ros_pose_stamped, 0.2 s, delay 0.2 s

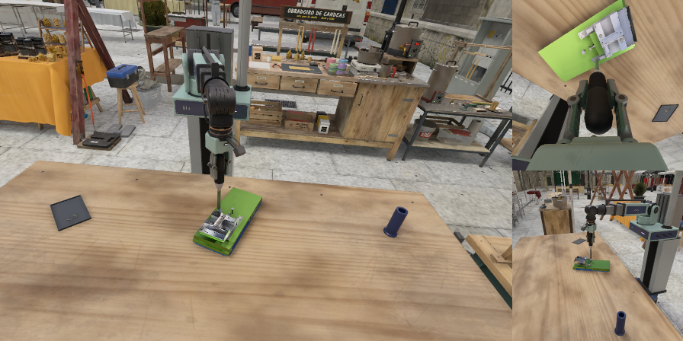R 611 140 210, 2 -2 -100, 69 -72 3, 31. Base. Camera 1277 225 686, -82 4 -57, -1 100 8
pose: {position: {x: 0.6114, y: 0.1400, z: 0.2100}, orientation: {x: 0.928, y: 0.372, z: 0.007, w: 0.013}}
gripper: {position: 0.0315}
base: {forward: 0.0000, left: 0.0000, turn_left: 0.000}

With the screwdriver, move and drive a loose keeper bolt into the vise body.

pose: {position: {x: 0.6442, y: 0.1416, z: 0.2760}, orientation: {x: 0.928, y: 0.372, z: 0.006, w: 0.014}}
gripper: {position: 0.0000}
